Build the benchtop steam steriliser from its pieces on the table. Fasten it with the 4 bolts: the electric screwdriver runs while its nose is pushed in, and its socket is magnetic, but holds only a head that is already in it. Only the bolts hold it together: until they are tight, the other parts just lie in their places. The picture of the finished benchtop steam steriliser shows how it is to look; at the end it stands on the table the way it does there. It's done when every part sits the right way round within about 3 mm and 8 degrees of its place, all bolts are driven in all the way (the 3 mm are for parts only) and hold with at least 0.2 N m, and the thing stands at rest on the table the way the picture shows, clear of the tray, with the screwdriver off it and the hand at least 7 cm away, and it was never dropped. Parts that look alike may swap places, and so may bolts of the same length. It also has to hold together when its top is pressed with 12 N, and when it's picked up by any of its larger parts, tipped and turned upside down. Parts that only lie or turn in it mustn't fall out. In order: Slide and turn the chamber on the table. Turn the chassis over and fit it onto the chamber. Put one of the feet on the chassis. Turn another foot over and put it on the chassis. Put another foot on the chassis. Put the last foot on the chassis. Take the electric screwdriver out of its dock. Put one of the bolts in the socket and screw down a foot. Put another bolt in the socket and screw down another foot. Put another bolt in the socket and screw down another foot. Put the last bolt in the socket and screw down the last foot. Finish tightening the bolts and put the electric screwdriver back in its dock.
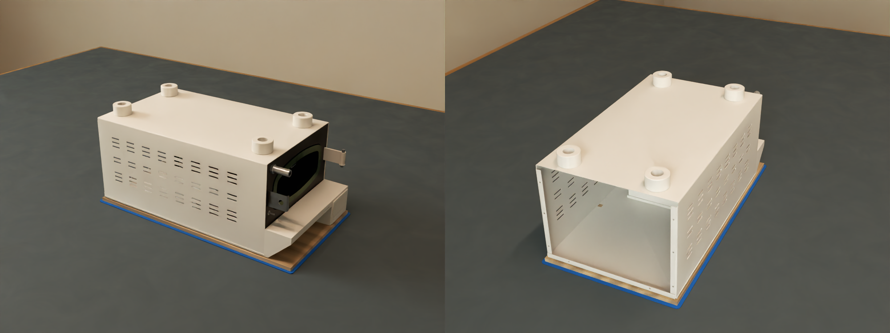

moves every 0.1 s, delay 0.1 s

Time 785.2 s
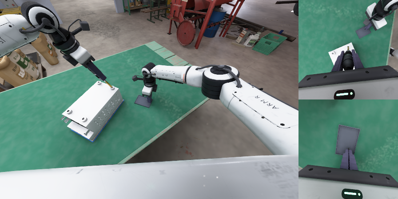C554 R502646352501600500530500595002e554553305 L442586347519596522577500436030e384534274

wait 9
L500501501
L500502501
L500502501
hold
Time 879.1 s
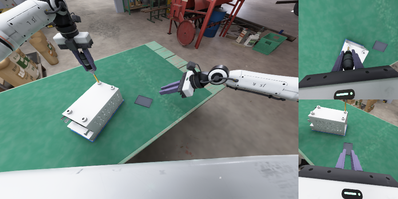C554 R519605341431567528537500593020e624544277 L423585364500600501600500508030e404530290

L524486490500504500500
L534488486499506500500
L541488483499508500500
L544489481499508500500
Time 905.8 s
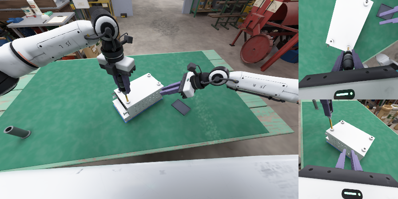C554 R519606341431567528537500593020e624546277 L473592330501600501592500462030e408537292

hold
hold
hold
hold
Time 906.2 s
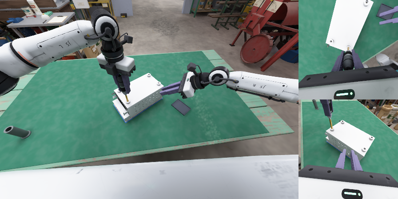C554 R519606341431567528537500593020e624546277 L473592330501600501592500462030e408537292

hold
hold
hold
hold
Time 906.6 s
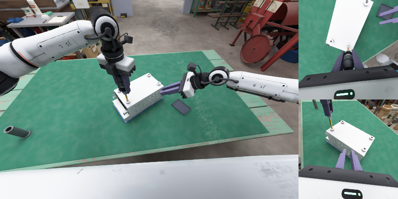C554 R519606341431567528537500593020e624546277 L473592330501600501592500462030e408537292

hold
hold
hold
hold
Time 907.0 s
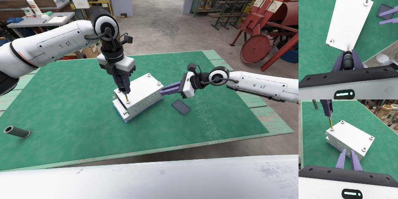C554 R519606341431567528537500593020e624546277 L473592330501600501592500462030e408537292

hold
hold
hold
hold
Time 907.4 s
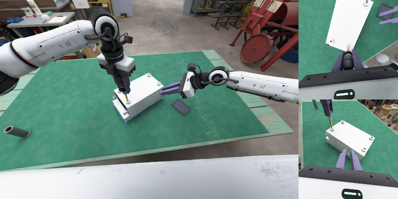C554 R519606341431567528537500593020e624546277 L473592330501600501592500462030e408537292

hold
hold
hold
hold
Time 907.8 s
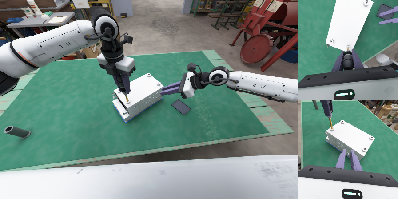C554 R519606341431567528537500593020e624546277 L473592330501600501592500462030e408537292

hold
hold
hold
hold
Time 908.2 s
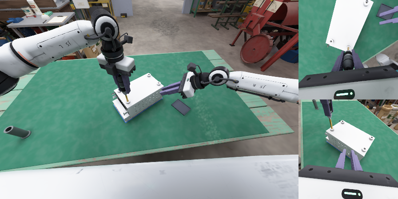C554 R519606341431567528537500593020e624546277 L473592330501600501592500462030e408537292

hold
hold
hold
hold
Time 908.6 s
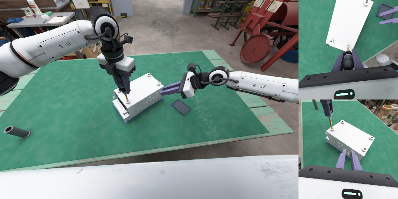C554 R519606341431567528537500593020e624546277 L473592330501600501592500462030e408537292

hold
hold
hold
hold
